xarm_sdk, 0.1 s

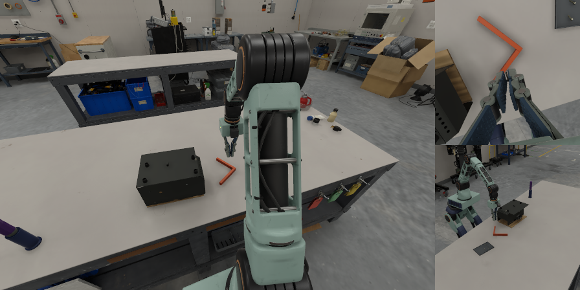R 521 -133 159, 0 0 -100, -13 -99 0, 6. Base. Camera 1 108 691, 72 -25 -65, -32 -95 0
arm.set_servo_cartesian([521.4, -132.8, 158.5, 179.8, -0.1, -7.2])
arm.set_gripper_position(38)
base.move(0.0, 0.0, 0.0)

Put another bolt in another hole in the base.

arm.set_servo_cartesian([518.3, -107.5, 169.5, 180.0, 0.4, 6.3])
arm.set_gripper_position(0)
base.move(0.0, 0.1, 0.0)
